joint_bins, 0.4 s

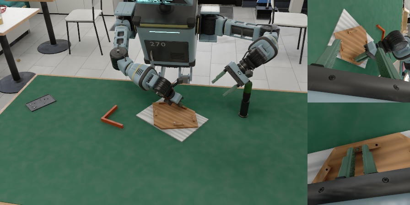R joints 108 -3 -90 57 114 -81 -91, 471 119 798, -47 35 -81, 56 83 3, 15. L joints 124 71 -90 93 -48 58 4, 575 317 984, 33 -72 -61, -26 -69 67, 69. Torso joints 353. Base. Camera 1770 258 1752, -79 -17 -59, -18 98 -4

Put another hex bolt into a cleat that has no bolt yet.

129 128 130 127 129 126 128 49 128 128 128 128 128 128 128 160 128 128 128 128
